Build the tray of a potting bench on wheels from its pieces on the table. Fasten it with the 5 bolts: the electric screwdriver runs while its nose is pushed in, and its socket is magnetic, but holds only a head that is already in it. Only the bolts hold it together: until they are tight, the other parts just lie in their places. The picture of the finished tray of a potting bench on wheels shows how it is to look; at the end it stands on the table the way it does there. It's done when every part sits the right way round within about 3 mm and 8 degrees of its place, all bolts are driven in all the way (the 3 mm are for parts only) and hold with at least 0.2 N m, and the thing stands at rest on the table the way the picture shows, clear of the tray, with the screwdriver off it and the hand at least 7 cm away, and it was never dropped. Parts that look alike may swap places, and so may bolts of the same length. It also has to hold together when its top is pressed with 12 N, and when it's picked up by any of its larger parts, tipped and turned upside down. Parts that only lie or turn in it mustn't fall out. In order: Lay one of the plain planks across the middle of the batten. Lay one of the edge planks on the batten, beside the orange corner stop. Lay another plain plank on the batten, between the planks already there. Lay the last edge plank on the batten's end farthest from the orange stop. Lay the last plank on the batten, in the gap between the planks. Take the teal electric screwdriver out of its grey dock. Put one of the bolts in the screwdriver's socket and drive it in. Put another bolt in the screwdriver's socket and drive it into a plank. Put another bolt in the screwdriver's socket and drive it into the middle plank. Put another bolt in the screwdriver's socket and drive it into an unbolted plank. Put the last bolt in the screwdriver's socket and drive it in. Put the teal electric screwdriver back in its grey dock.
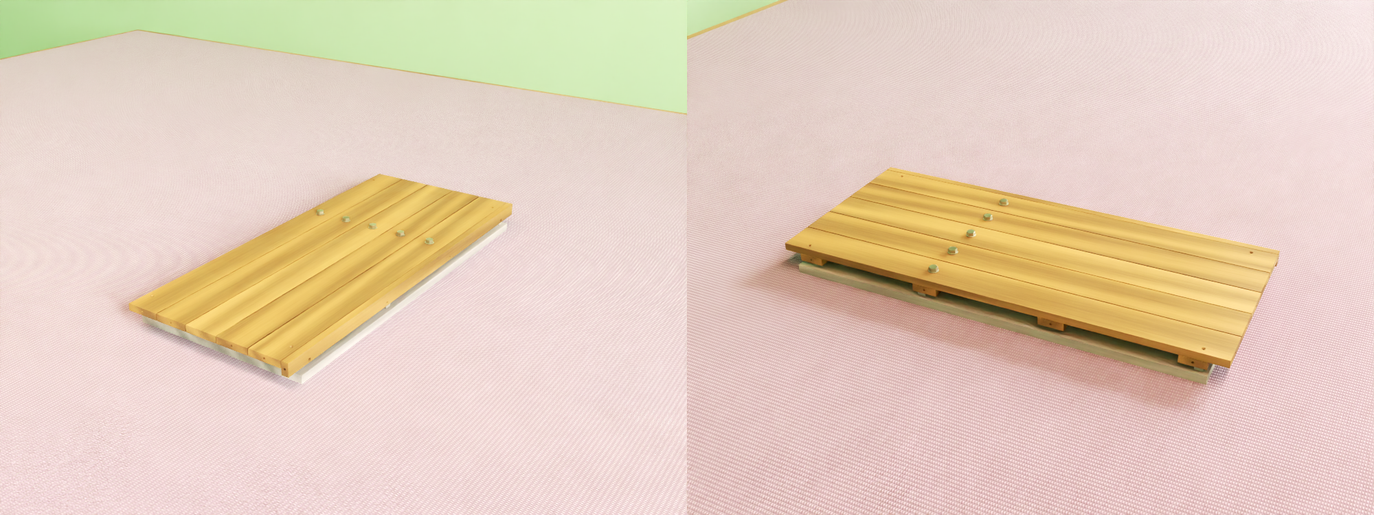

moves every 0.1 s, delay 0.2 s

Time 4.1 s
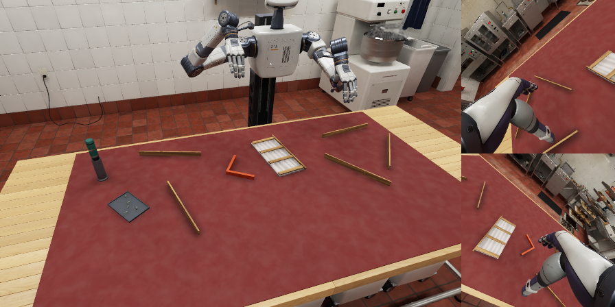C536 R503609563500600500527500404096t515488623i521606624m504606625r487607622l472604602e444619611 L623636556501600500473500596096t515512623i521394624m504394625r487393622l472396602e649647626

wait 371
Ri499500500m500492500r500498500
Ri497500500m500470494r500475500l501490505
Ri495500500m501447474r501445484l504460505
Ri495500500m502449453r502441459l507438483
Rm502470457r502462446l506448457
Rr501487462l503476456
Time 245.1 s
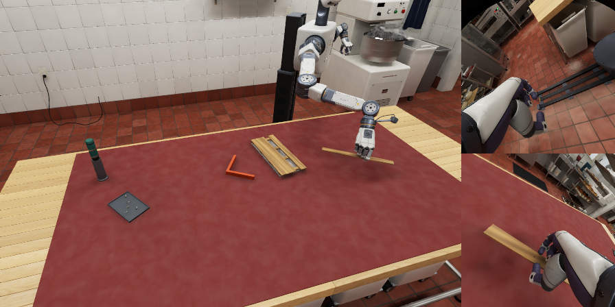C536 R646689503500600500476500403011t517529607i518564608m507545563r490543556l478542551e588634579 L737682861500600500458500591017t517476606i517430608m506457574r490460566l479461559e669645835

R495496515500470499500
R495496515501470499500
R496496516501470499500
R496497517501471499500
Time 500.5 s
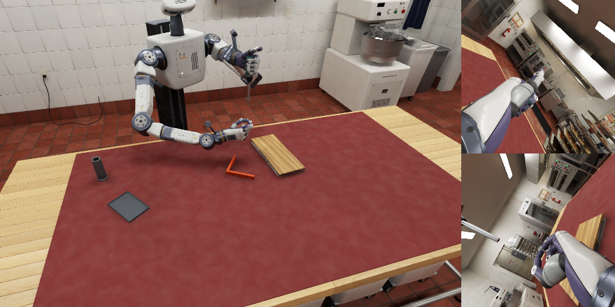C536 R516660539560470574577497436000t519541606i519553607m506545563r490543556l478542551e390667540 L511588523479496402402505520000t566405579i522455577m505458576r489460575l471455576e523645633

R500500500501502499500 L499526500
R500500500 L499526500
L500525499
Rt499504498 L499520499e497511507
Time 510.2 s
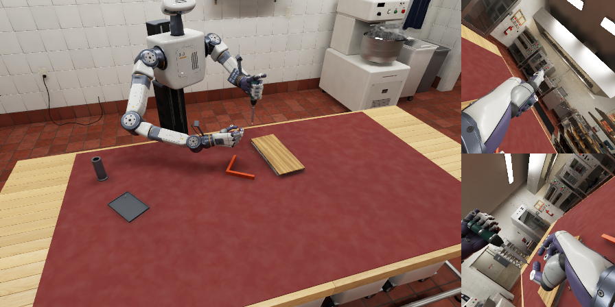C536 R505664527572487568567488427006t518532607i518562607m506543573r490540563l478540557e378665538 L517615523479497402402505521000t566405579i522455577m505458576r489460575l471455576e521660643

R494504476487511499500 L538543505i500500496
R500503479490509500500 L536543505m500499495e499513518
R503502483494506500500 L532539503
R503501491 L524533501e488515505
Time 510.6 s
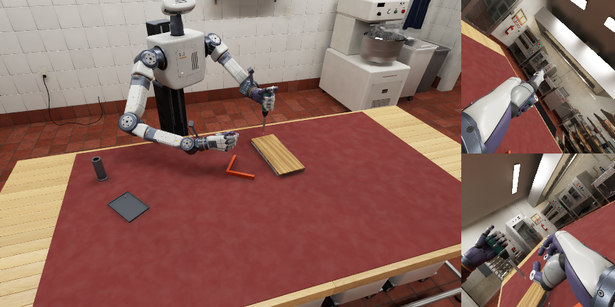C536 R501665518583498556554471421006t518532607i518562607m506543574r490540566l479539560e374668542 L531630524479496402402505521000t566405579i522455577m505458576r489460575l471455576e522665651

L516528500
R500500500500500500500 L507522499
L502515500
hold
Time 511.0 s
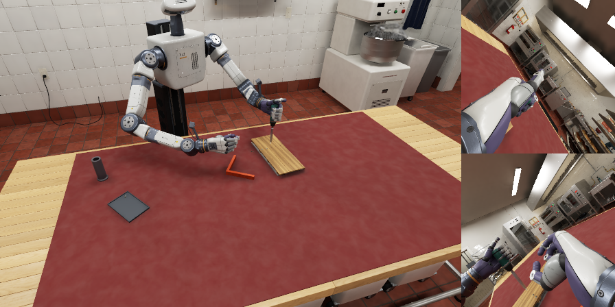C536 R502666513585501552549467420006t518532607i518562607m506543574r490540566l479539560e376669542 L542645524479496402402505521000t566405579i522455577m505458576r489460575l471455576e519670654

hold
L500499500
hold
hold
hold
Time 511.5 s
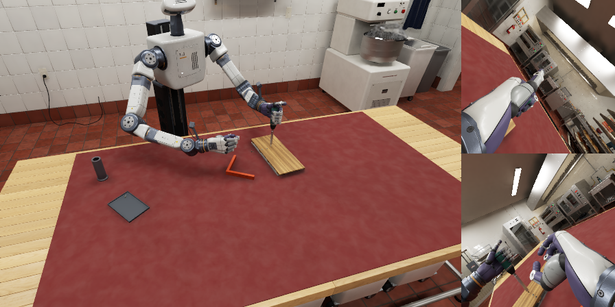C536 R502666513585501552550467420006t518532607i518562607m506543574r490540566l479539560e376669542 L542648524479496402402505521000t566405579i522455577m505458576r489460575l471455576e516673654

hold
hold
hold
hold
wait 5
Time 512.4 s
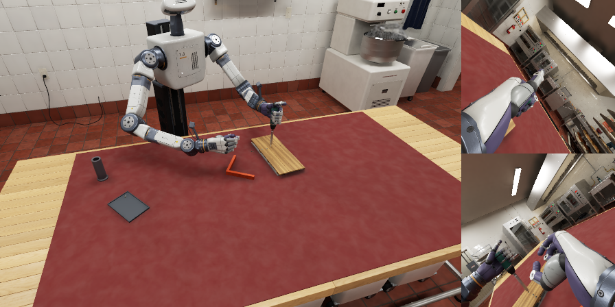C536 R502666513585501552550467420006t518532607i518562607m506543574r490540566l479539560e376669542 L542648524479496402402505521000t566405579i522455577m505458576r489460575l471455576e516673654

hold
hold
hold
hold
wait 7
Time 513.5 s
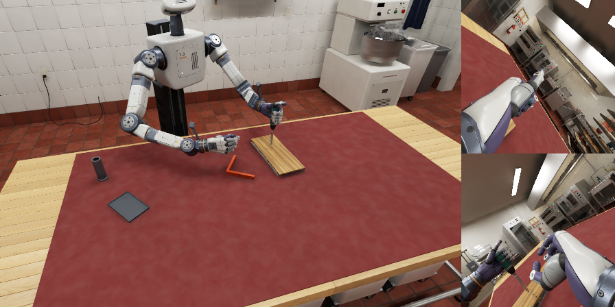C536 R502666513585501552550467420006t518532607i518562607m506543574r490540566l479539560e376669542 L542648524479496402402505521000t566405579i522455577m505458576r489460575l471455576e516673654

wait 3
L501501499
L502502498
L502503497
L501502498
L500501499
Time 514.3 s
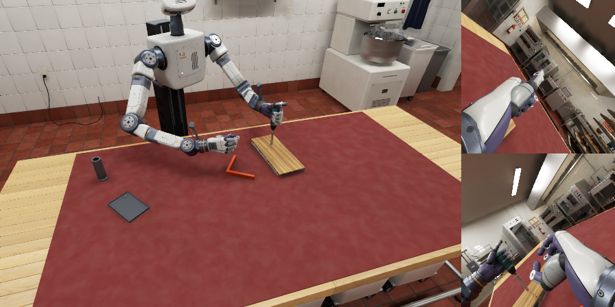C536 R502666513585501552550467420006t518532607i518562607m506543574r490540566l479539560e376669542 L542649524479496402402505521000t566405579i522455577m505458576r489460575l471455576e516673654

L500501500
L500501501
L500501501
L500501501
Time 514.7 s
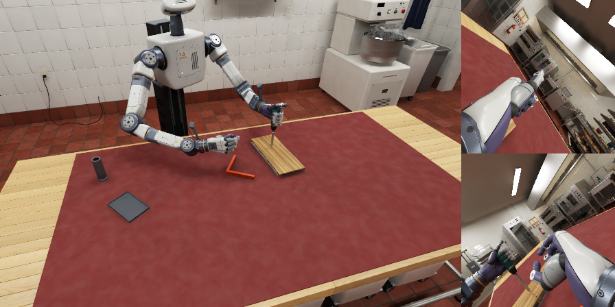C536 R502666513585501552550467420006t518532607i518562607m506543574r490540566l479539560e376669542 L543649523479496402402505521000t566405579i522455577m505458576r489460575l471455576e515673653

L500501500
hold
hold
hold
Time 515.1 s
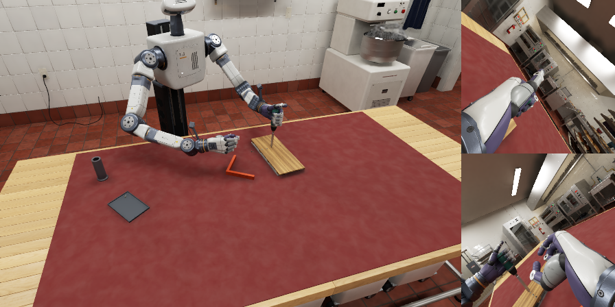C536 R502666513585501552550467420006t518532607i518562607m506543574r490540566l479539560e376669542 L543650523479496402402505521000t566405579i522455577m505458576r489460575l471455576e515673654

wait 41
L500500500
L500502500
L500505500
L500507501
L500507501
L500508501
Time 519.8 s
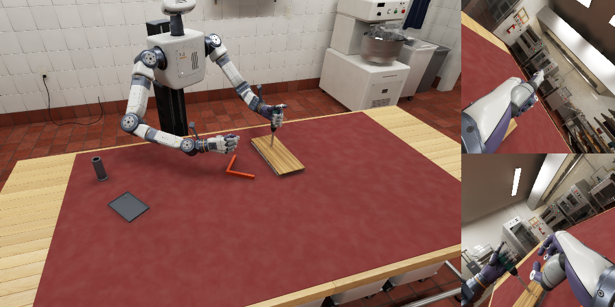C536 R502666513585501552550467420006t518532607i518562607m506543574r490540566l479539560e376669542 L543651523479496402402505521000t566405579i522455577m505458576r489460575l471455576e514674654

L500511501
L501510501500500500500
L501509500e496503501
hold
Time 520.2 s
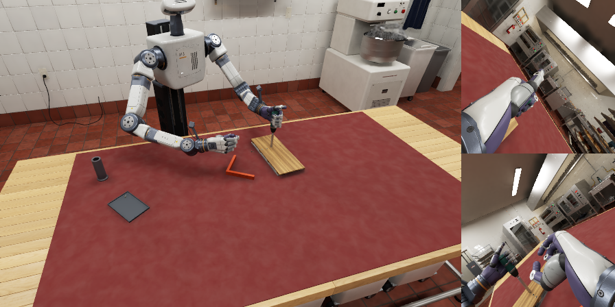C536 R501666513585501552549467420006t518532607i518562607m506543574r490540566l479539560e376669542 L542653524479497402402506521000t566405579i522455577m505458576r489460575l471455576e513674654

hold
hold
hold
hold
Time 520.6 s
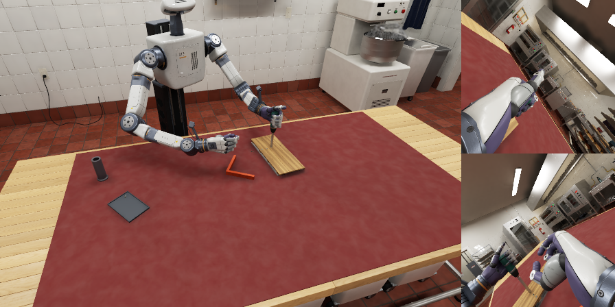C536 R501666513585501552549467420006t518532607i518562607m506543574r490540566l479539560e376669542 L542653523479497402402506521000t566405579i522455577m505458576r489460575l471455576e513674654

hold
hold
hold
hold
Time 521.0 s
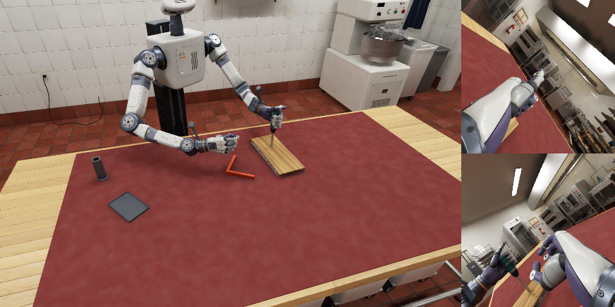C536 R501666513585501552549467420006t518532607i518562607m506543574r490540566l479539560e376669542 L542653523479497402402506521000t566405579i522455577m505458576r489460575l471455576e513674654

hold
L502507500
hold
L502507500
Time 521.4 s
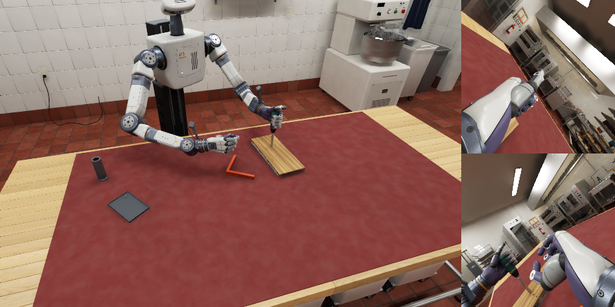C536 R501666513585501552549467420006t518532607i518562607m506543574r490540566l479539560e376669542 L542653523479497402402506521000t566405579i522455577m505458576r489460575l471455576e513674654

hold
L502507500
hold
hold
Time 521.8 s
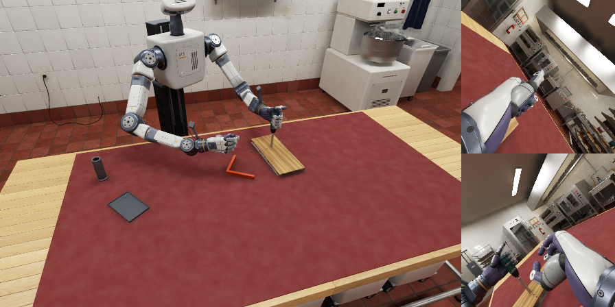C536 R501666513585501552549467420006t518532607i518562607m506543574r490540566l479539560e376669542 L542653523479497402402506521000t566405579i522455577m505458576r489460575l471455576e513674654

L501508501
hold
L502508500
hold
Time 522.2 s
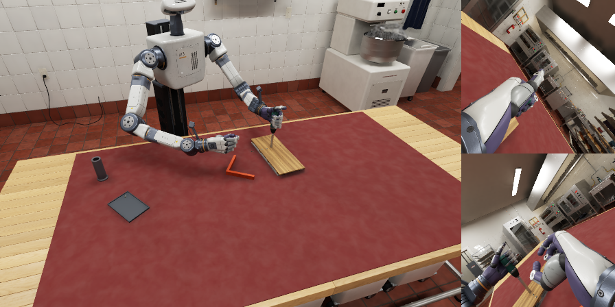C536 R501666513585501552549467420006t518532607i518562607m506543574r490540566l479539560e376669542 L542653523479497402402506521000t566405579i522455577m505458576r489460575l471455576e513674654

hold
L502507501
hold
hold
